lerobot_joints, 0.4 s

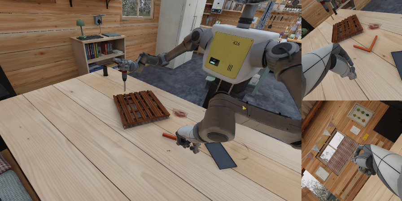R joints 6 48 -6 118 121 -5 20, 622 -259 317, 33 92 21, 90 -37 22, 0, tips 25 84 119, 26 83 97, 6 36 62, -12 32 59. L joints 48 55 -44 104 94 -81 -35, 581 233 139, -15 17 -97, -4 98 18, 0, tips 18 -41 122, 19 -61 124, 7 -47 79, -11 -44 71. Torso joints 730. Base. Camera 942 409 605, -50 -65 -57, -83 56 9
{"right_j1.pos": 5.7, "right_j2.pos": 48.1, "right_j3.pos": -6.1, "right_j4.pos": 118.4, "right_j5.pos": 121.1, "right_j6.pos": -5.0, "right_j7.pos": 19.8, "right_grip.pos": 0, "right_thumb_x.pos": 25.4, "right_thumb_y.pos": 84.1, "right_thumb_z.pos": 119.0, "right_index_x.pos": 25.5, "right_index_y.pos": 82.7, "right_index_z.pos": 97.1, "right_middle_x.pos": 5.8, "right_middle_y.pos": 35.9, "right_middle_z.pos": 61.8, "right_ring_x.pos": -12.1, "right_ring_y.pos": 32.4, "right_ring_z.pos": 58.9, "left_j1.pos": 47.9, "left_j2.pos": 54.7, "left_j3.pos": -43.9, "left_j4.pos": 103.5, "left_j5.pos": 93.9, "left_j6.pos": -81.4, "left_j7.pos": -34.7, "left_grip.pos": 0, "left_thumb_x.pos": 18.0, "left_thumb_y.pos": -40.6, "left_thumb_z.pos": 122.0, "left_index_x.pos": 18.9, "left_index_y.pos": -60.7, "left_index_z.pos": 124.1, "left_middle_x.pos": 6.9, "left_middle_y.pos": -46.8, "left_middle_z.pos": 79.1, "left_ring_x.pos": -10.6, "left_ring_y.pos": -43.6, "left_ring_z.pos": 71.1, "t1.pos": 729.7, "forward.pos": 0.0, "left.pos": 0.0, "turn_left.pos": 0.0}

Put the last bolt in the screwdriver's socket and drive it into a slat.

{"right_j1.pos": 5.8, "right_j2.pos": 48.5, "right_j3.pos": -6.3, "right_j4.pos": 118.5, "right_j5.pos": 121.1, "right_j6.pos": -4.8, "right_j7.pos": 19.9, "right_grip.pos": 0, "right_thumb_x.pos": 28.2, "right_thumb_y.pos": 96.1, "right_thumb_z.pos": 108.9, "right_index_x.pos": 25.2, "right_index_y.pos": 76.9, "right_index_z.pos": 95.7, "right_middle_x.pos": 5.8, "right_middle_y.pos": 38.9, "right_middle_z.pos": 60.2, "right_ring_x.pos": -12.3, "right_ring_y.pos": 35.3, "right_ring_z.pos": 56.0, "left_j1.pos": 53.7, "left_j2.pos": 43.3, "left_j3.pos": -50.7, "left_j4.pos": 92.5, "left_j5.pos": 94.3, "left_j6.pos": -88.8, "left_j7.pos": -47.4, "left_grip.pos": 0, "left_thumb_x.pos": 17.9, "left_thumb_y.pos": -40.5, "left_thumb_z.pos": 122.0, "left_index_x.pos": 18.7, "left_index_y.pos": -60.5, "left_index_z.pos": 124.2, "left_middle_x.pos": 6.6, "left_middle_y.pos": -47.1, "left_middle_z.pos": 80.3, "left_ring_x.pos": -10.6, "left_ring_y.pos": -43.7, "left_ring_z.pos": 71.1, "t1.pos": 729.7, "forward.pos": -0.1, "left.pos": 0.0, "turn_left.pos": 0.0}
